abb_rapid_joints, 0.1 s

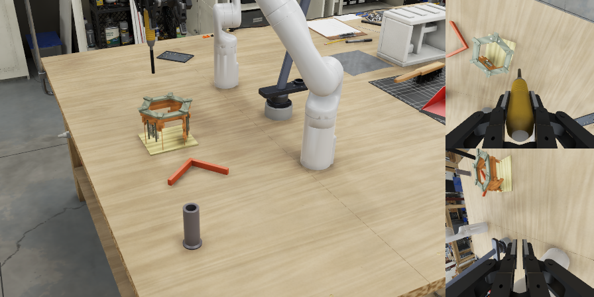R joints -107 14 -59 127 -20 76 54, 229 -346 253, 6 67 -74, -1 -74 -67, 8. L joints 50 38 2 40 -2 101 -66, 427 -107 372, 0 0 -100, 29 -96 0, 30. Camera 864 1395 827, -36 -78 -51, -91 42 0
T_ROB_R: MoveAbsJ [-106.7,13.8,-58.5,127.2,-19.8,76.2,54.1], vmax, fine, tool0;
T_ROB_R: g_MoveTo 8.0;
T_ROB_L: MoveAbsJ [50.4,38.2,2.0,39.9,-1.7,101.5,-66.2], vmax, fine, tool0;
T_ROB_L: g_MoveTo 29.9;

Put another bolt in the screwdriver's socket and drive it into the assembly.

T_ROB_R: MoveAbsJ [-109.3,11.5,-52.7,125.1,-15.5,79.7,46.1], vmax, fine, tool0;
T_ROB_R: g_MoveTo 9.0;
T_ROB_L: MoveAbsJ [50.5,38.2,2.0,39.8,-1.6,101.6,-66.2], vmax, fine, tool0;
T_ROB_L: g_MoveTo 0.0;
